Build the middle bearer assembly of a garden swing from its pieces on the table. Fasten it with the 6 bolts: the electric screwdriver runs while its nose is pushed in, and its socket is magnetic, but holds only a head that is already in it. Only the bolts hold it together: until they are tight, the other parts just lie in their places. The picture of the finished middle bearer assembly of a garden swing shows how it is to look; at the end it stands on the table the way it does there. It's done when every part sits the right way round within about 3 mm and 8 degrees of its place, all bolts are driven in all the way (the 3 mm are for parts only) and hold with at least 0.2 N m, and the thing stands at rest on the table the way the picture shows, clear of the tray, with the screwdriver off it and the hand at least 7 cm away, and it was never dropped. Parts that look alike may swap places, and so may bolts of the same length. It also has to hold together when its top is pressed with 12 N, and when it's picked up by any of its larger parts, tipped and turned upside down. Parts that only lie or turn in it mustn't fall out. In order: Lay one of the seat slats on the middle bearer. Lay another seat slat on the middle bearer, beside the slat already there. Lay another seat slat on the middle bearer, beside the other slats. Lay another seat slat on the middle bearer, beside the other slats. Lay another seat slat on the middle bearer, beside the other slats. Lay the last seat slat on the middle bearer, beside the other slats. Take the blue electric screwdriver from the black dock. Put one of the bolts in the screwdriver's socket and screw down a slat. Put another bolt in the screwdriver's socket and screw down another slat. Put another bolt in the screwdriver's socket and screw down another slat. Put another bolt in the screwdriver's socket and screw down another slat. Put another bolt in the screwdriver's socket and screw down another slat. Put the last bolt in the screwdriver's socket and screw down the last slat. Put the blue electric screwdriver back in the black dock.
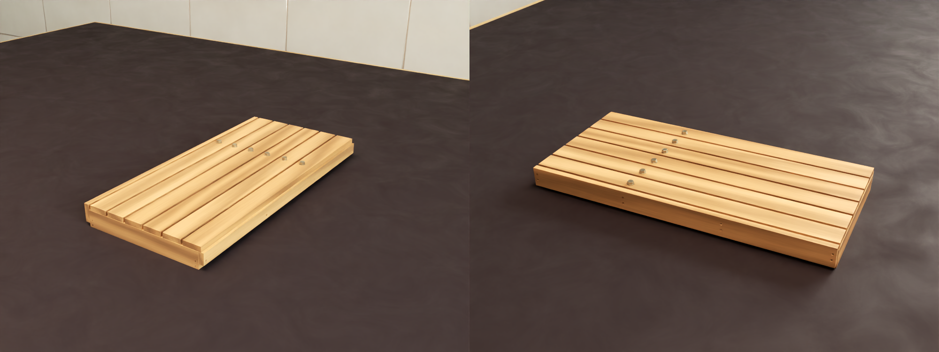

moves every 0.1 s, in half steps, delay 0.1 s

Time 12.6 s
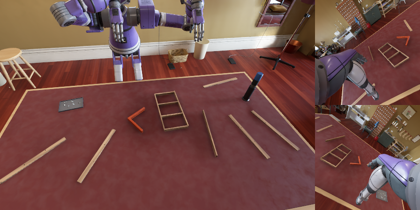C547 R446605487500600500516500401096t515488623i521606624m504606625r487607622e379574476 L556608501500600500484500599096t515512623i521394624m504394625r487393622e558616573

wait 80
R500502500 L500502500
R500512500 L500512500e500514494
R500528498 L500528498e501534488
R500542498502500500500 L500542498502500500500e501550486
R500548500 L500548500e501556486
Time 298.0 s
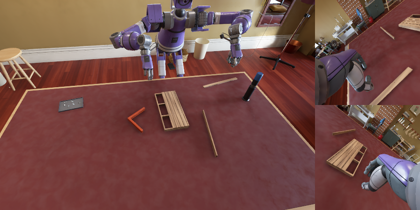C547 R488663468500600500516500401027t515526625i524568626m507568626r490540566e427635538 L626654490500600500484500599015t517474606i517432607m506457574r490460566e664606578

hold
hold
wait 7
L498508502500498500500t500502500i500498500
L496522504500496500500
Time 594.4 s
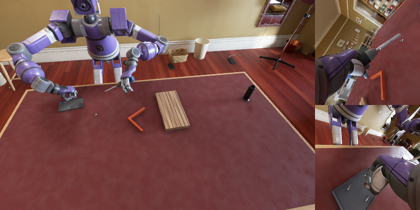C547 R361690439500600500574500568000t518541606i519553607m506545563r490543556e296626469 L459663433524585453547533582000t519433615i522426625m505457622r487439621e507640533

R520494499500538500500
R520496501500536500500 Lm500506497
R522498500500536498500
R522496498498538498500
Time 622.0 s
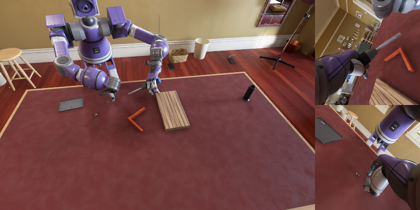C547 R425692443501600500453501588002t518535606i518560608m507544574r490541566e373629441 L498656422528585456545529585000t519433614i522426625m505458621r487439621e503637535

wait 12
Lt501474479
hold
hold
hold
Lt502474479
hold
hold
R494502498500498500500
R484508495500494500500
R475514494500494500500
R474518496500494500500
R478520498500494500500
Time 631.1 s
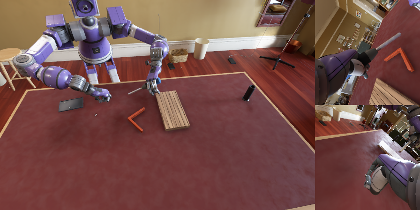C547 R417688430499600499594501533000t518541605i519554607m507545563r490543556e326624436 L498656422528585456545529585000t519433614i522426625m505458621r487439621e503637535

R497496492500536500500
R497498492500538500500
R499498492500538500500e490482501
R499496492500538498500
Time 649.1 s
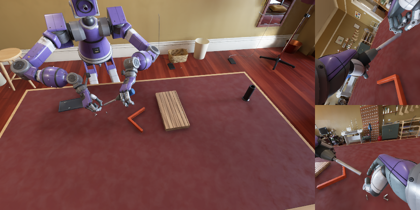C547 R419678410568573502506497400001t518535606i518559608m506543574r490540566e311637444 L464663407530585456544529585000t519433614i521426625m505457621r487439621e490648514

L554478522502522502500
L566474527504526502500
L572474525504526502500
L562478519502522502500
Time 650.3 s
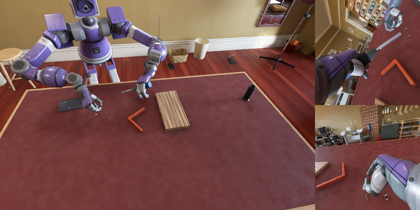C547 R419678410567574502505498400001t518535606i518559608m506543574r490540566e311637444 L484656414517586452566527570000t519433614i521426625m505457621r487439621e500637524

R483488517514518521500 Lm500507496
R483488519516522525500
R483488519516522525500
R484486521514524525500 Lm500506497
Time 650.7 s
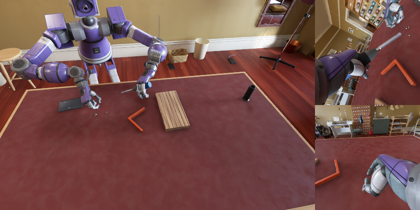C547 R415676413556583501491508401002t518534606i518559608m506543574r490540566e315634441 L484656414517586452566527570000t519433614i521426625m505458621r487439621e500637524

R483486519512524525500
R483486519512524525500e545478483
R483486517512526525500
R483488517510526525500
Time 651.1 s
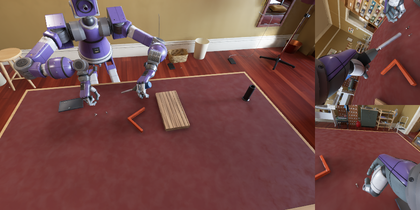C547 R411674418540591501471514405002t518534606i518559608m506543574r490540566e323630437 L484656414517586452566527570000t519433614i521426625m505458621r487439621e500637524

R483488519508526525500e547482488
R482486521508526525500e547470488
R482488521506526526500e545464491
R483488519504528526500e548458492
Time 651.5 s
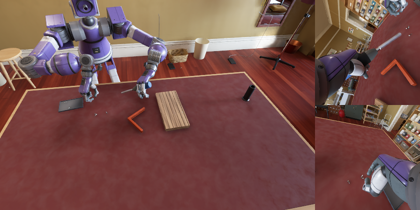C547 R406671422523597501451513414002t518534606i518559608m506543574r490540566e333625435 L484656414517586452566527570000t519433614i521426625m505458621r487439621e500637524

R483488519504528524500e548444494
R485490519504526522500e544438497
R487490515501522520500e540442501
R491492509501514514500e528460502
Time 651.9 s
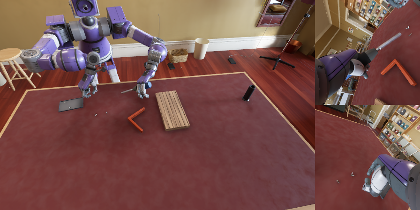C547 R402669426506600501432505426002t518534606i518559608m506543574r490540566e343614433 L484656414517586452566527570000t519433614i521426625m505458621r487439621e500637524

R496496504500506506500
hold
R500498500
hold
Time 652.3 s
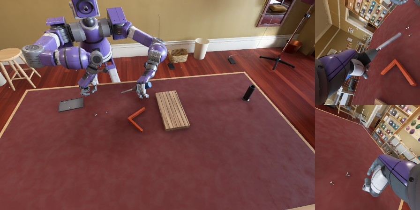C547 R400668427500600500428500431002t518534606i518559608m506543574r490540566e347609434 L484656414517586452566527570000t519433614i521426625m505458621r487439621e500638524

hold
B500502499
B502506496
B504511491
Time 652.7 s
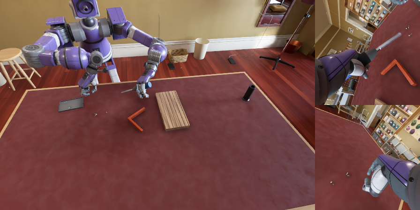C547 R400668428500600501427500431002t518534606i518559608m506543574r490540566e347609434 L484656414517586452566527570000t519433614i521426625m505458621r487439621e500638524

B506516487
B507521484
B509526481
B510530477
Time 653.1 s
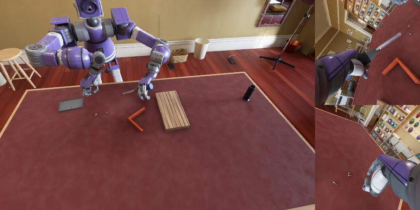C547 R403668427500600501425500434002t518534606i518559608m506543574r490540566e350609435 L487656410515586451569526567000t519433614i521426625m505458621r487439621e506638520

B511532476
B512533474
B513535473
Lt501474479 B513535473
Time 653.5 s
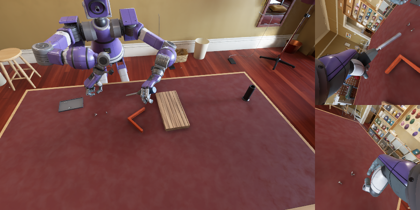C547 R409668427500600501420500440002t518534606i518559608m506543574r490540566e356609439 L491656403511586450574527562000t519433614i521426625m505458621r487439621e518638512

B513534473
B512533474
Lt502474479 B510530477
B510528479
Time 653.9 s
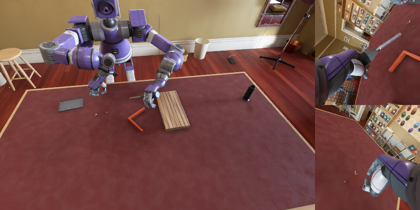C547 R415668425500600501415500447002t518534606i518559608m506543574r490540566e363609442 L495656395507586449579527555000t518433614i521426625m505458621r487439621e531638501

B509524482
L500498500 B506519485
B504514489
B503508493
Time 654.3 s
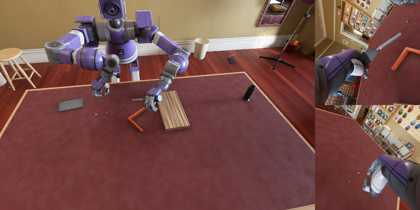C547 R419668424500600501413500452002t518534606i518559608m506543574r490540566e368609444 L497656390504586449582527551000t518433614i521426625m505458621r487439621e539638493

hold
hold
hold
hold
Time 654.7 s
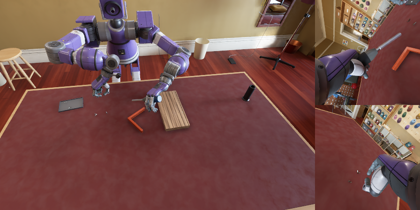C547 R419668424500600501412500452002t518534606i518559608m506543574r490540566e369609444 L497656389504586449582527551000t518433614i521426625m505458621r487439621e541638491

hold
hold
hold
hold
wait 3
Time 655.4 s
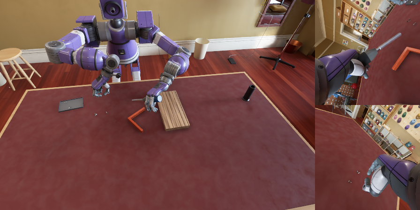C547 R419668424500600501412500452002t518534606i518559608m506543574r490540566e369609444 L497656389504586449582527551000t518433614i521426625m505458621r487439621e541638491

R500506500
R498520502e502494500
R498538502e508488499
R498556500e514490499
R496570498e518496497
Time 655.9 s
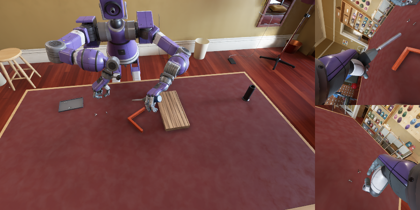C547 R419672424500600501412500452002t518534606i518559608m506543574r490540566e370608444 L497656389504586449582527551000t518433614i521426625m505458621r487439621e541638491

R494576498e516510497
R494564498500502500500
R494546498
R496532502
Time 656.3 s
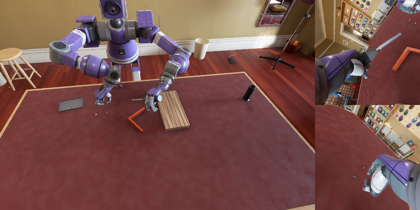C547 R418687424499600501412500453002t518534606i518559608m506543574r490540566e373610443 L497655389504586449582527550000t518433614i521426625m505458621r487439621e541637492

R498512500
hold
Lt503474479
hold
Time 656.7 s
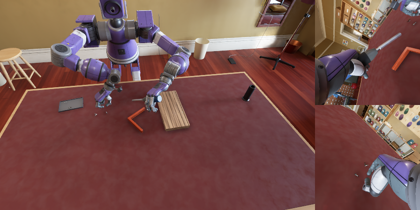C547 R417692424500600501412500453002t518534606i518559608m506543574r490540566e373613443 L497656389504586449582527551000t518433614i521426625m505458621r487439621e541638492

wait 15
R502500498
R507506489500498500500
R513512481500496500500
R512518475498494498500
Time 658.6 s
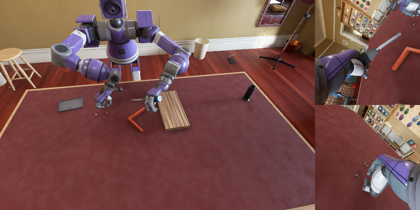C547 R418692423500600501412500452002t518534606i518559608m506543574r490540566e374613443 L497656389504586449582527551000t519433614i521426625m505458621r487439621e541638492

R510520475
R505522484500498500500e512506497
R502522494500498500500
R500516498
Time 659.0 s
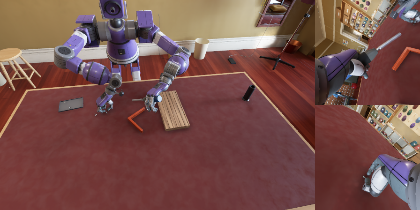C547 R420697418500600501414500450002t518534606i518559608m506543574r490540566e377616442 L497656389504586449582527551000t519433614i521426625m505458621r487439621e541638491

R500512498
R500510500
R502508502i500501500 Lm500505498
R502508502
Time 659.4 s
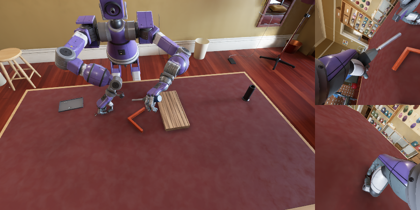C547 R420699418500600500414500449002t518534606i518559607m506543574r490540566e377617442 L497656389504586449582527551000t519433614i521426625m505458621r487439621e541638491

Ri500501501 Lm500506497
Rt500501500
Rt500503499i500498500m500500499r500500498
Rt501505498i501496499m500500497r500500497
Rt501505498i501495499r500500497
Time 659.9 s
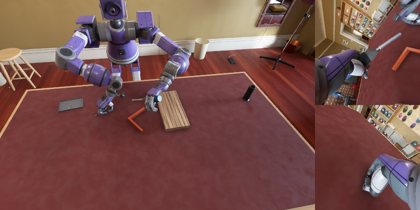C547 R420700418500600500414500450000t518536605i518559606m506544574r490540565e377617442 L497656390504586449582527551000t519433614i521426625m505457621r487439621e541638491

Rm500500497r500500497
Rt500502499m500500497r500500497
Rt500502499i500498500m500500497r500500497
Rt500502500i500498500m500500497r500500497
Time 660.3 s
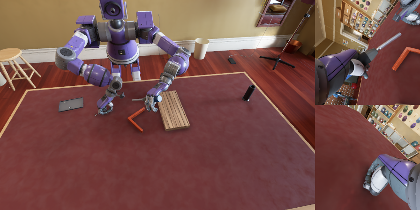C547 R420700417500600500414500449000t518540604i519555605m506544569r490540561e377617442 L497656389504586449582527551000t519433614i521426625m505457621r487439621e541638491

Rm500500497r500501497
Ri500498501m500500497r500501497
Rt500499501i500500501m500500497
Rt500500501i500499501m500501498r500501500
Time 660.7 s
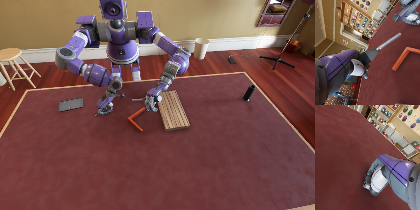C547 R420700417500600500414500449000t518541604i519555606m506544566r490541557e377617442 L497656389504586449582527551000t519433614i521426625m505457621r487439621e541638491

R500506502t500502499i500497499r500501500
Rt500503499m500501499r500501499
Rt500504498
R500506502r500501499
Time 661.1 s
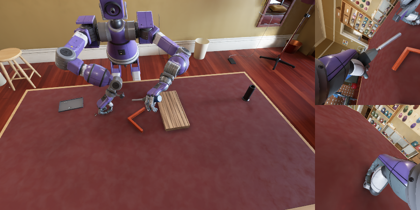C547 R420700417500600500414500449000t518541604i519555605m506545564r490543557e377617442 L497656389504586449582527551000t519433614i521426625m505457621r487439621e541638491

Rm500500499
hold
R500504502
R500500502
R500496502
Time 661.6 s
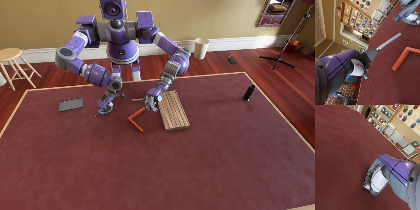C547 R420700417500600500414500449000t518541604i519555605m506545563r490543556e377617442 L497656389504586449582527551000t519433614i521426625m505457621r487439621e541638491

R500490502t500503499i500496499
R498484502
R498480500i501496499
R500478500t501504498i501496498
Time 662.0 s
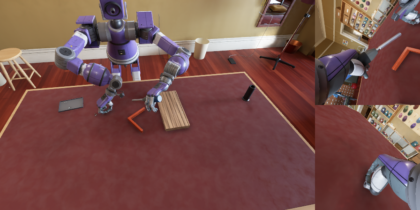C547 R420698418500600500414500449000t518541605i519554606m507545563r490543556e377616442 L497656389504586449582527551000t519433614i521426625m505457621r487439621e541638491

R500478500
R500486502
Rt500505498
hold
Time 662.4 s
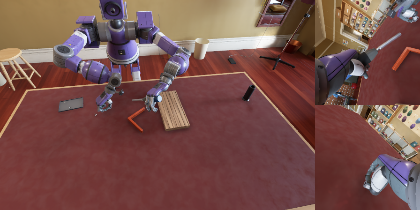C547 R420694418500600500414500449000t518541605i519554607m506545563r490543556e376614443 L497656389504586449582527551000t519433614i521426625m505457621r487439621e541638491

hold
Ri501495498
hold
hold
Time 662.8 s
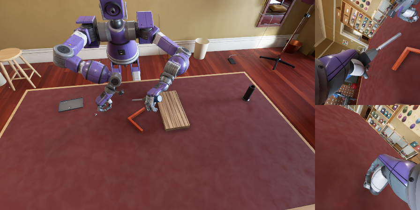C547 R420694418500600500414500449000t518542605i519554607m506545563r490543556e376614443 L497656389504586449582527551000t519433614i521426625m505457621r487439621e541638491

hold
Lm500507496
R500492494498498496500
R501482486495494492500
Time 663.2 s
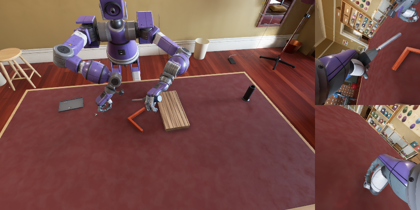C547 R420694418500600500414500449000t518541605i520554607m506545563r490543556e376614442 L497656389504586449582527551000t519433614i521426625m505457621r487439621e541638491

R498478474491488487500 Lm500506497
R495480464485482481500e457480509
R493482458482480477500
R495484456480480475500 Lt502474480
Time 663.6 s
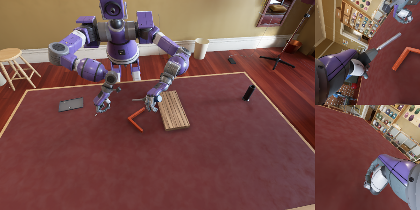C547 R420689412510599494419504442000t518541605i520554607m506545563r490543556e369611444 L497656389503586449582527551000t519433614i521426625m505458621r487439621e541638491

R495484458480480477500t501504497
R495482456478478478500 Lt502474479i500509499
R495482456476480478500
R493484458476482478500i500496497e453504520
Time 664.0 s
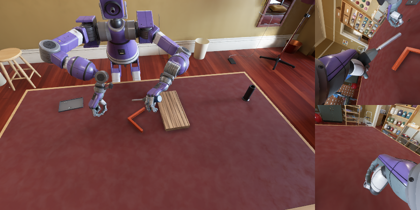C547 R420685402529594482431508428000t518541605i520553607m506545563r490543556e357610447 L497656389503586449582527551000t518433615i521426625m505458621r487439621e541638491

R495484458474480478500
R495486460474482480500
R495488458474484480500t501505498
R495488456474484480500
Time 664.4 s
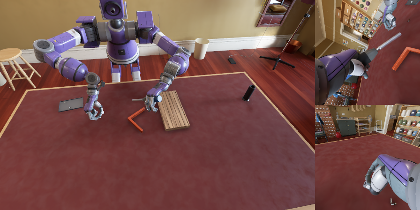C547 R420681392547584471443504418000t518541605i519554607m506545563r490543556e347612452 L497656389503586449582527551000t519433615i521426625m505457621r487439621e541638491

R499486464479488486500
R506484475487494493500e492520505
R507490487
hold
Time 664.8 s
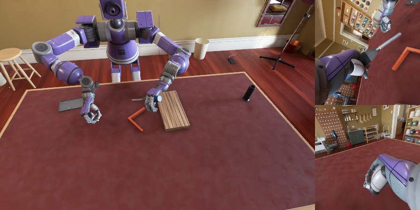C547 R420678384557574465451497413000t518541605i519554607m506545563r490543556e343617454 L497656389504586449582527551000t519433615i521426625m505457621r487439621e541638491

hold
R500500500
hold
L498498500
L489500493
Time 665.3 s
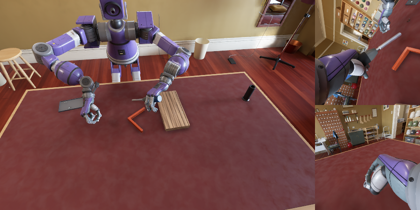C547 R421678384558573464450497413000t518541605i519554607m506545563r490543556e343617454 L497656389504586449582527551000t519433615i521426625m505457621r487439621e541638491

L477502482
L461502467
L451502456
L442504448t503474479
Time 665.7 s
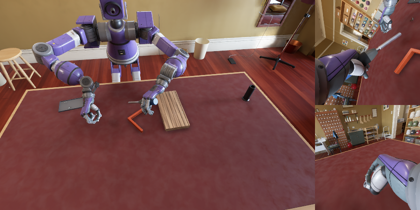C547 R421678384558574464450497413000t518541605i519554607m506545563r490543556e343617454 L491657384503586449582527551000t519433615i521426625m505457621r487439621e537639487

L436506445
L431506441
L427506437e428486445
L427506437
